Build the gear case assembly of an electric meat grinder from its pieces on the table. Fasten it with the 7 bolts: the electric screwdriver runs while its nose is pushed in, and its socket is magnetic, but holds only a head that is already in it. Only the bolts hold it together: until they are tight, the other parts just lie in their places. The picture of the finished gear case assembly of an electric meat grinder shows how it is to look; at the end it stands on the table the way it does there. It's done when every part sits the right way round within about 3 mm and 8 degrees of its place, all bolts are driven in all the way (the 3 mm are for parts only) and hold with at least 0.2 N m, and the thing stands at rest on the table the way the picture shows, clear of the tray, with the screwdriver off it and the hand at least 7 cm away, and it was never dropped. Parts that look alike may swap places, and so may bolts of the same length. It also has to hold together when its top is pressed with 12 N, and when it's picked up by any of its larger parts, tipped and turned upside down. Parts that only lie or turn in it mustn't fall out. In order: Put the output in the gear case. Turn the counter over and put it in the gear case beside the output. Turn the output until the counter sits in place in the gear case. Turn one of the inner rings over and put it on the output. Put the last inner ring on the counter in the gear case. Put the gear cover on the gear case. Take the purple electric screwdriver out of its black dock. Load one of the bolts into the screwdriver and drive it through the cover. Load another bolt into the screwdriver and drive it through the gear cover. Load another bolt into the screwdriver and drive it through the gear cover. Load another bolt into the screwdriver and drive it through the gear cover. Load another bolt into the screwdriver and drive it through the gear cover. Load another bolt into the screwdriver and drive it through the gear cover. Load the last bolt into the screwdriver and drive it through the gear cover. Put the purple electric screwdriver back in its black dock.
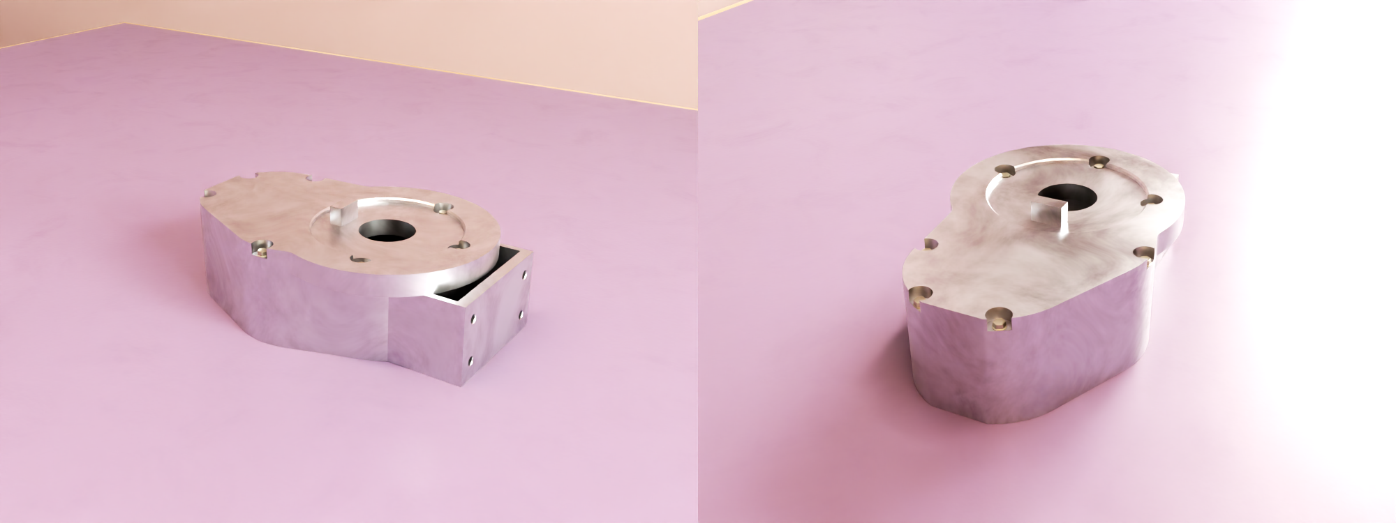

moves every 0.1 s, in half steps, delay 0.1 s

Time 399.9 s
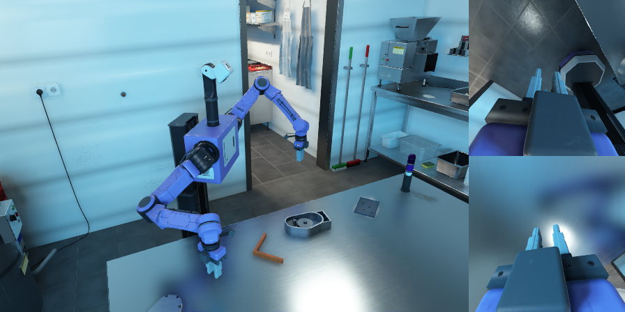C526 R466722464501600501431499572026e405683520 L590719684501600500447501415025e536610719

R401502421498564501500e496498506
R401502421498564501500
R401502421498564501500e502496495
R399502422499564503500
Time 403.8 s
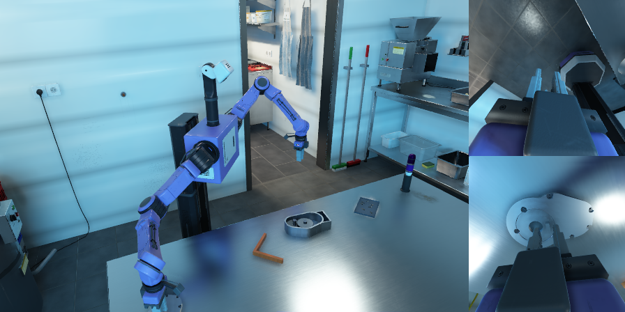C526 R426733434501600500514500599026e408683517 L590719684501600500447501415025e536610719

R501528502
R500518500
hold
hold
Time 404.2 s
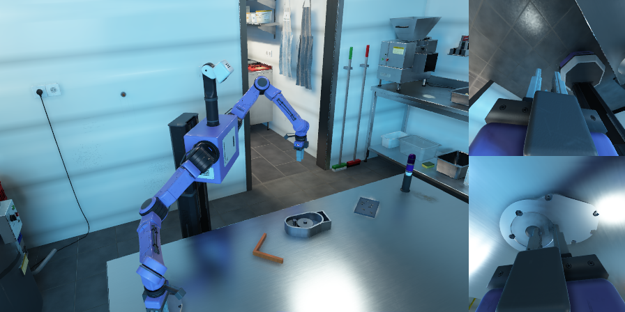C526 R426738434501600500514500599026e409684517 L590719684501600500447501415025e536610719

hold
R500500500500500500474
hold
hold
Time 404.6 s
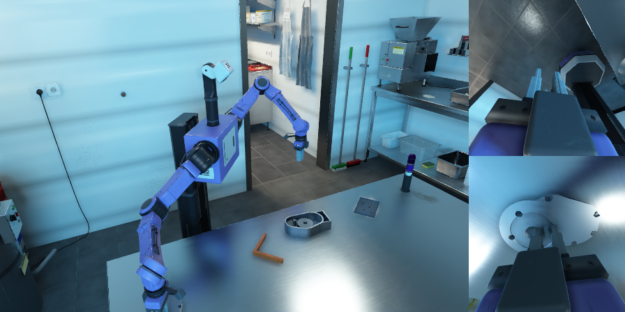C526 R426738434501600500514500599007e409684517 L590719684501600500447501415025e536610719

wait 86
R500498500
R501492502
R503482501
R505468502500498500500
R516456509500494500500e494492500
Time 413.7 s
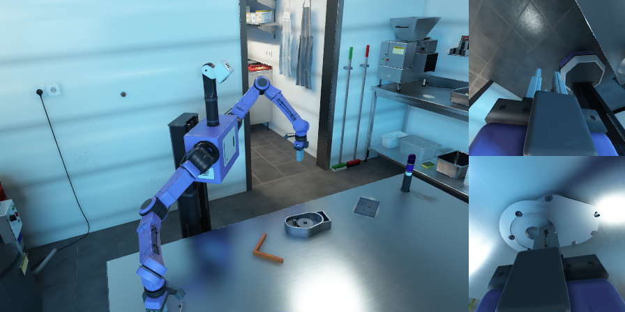C526 R427737434501600500514500599007e408684517 L590719684501600501447501415025e536610719

R534448524500488500500
R555450540500480500500
R575456554500472500500e485498516
R589462563500468500500
